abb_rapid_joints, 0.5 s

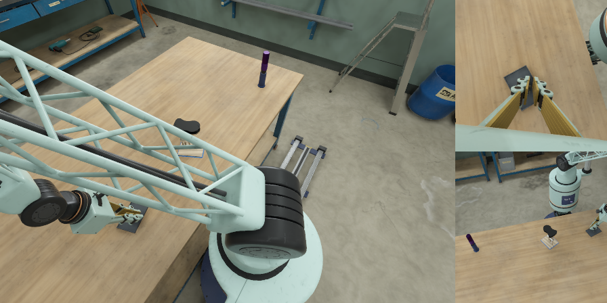R joints -26 49 136 -56 17 13, 457 121 37, -12 -33 -94, -94 34 0, 10. Torso joints 166. Base. Camera 19 149 825, 31 -49 -81, -84 -54 0
MoveAbsJ [-26.4,48.9,136.4,-56.5,16.6,13.4], vmax, fine, tool0;
g_MoveTo 10.0;
Set_torso [166.0];
Set_base [0.0,0.0,0.0];

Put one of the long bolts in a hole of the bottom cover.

MoveAbsJ [-26.4,49.8,136.2,-58.7,16.2,15.6], vmax, fine, tool0;
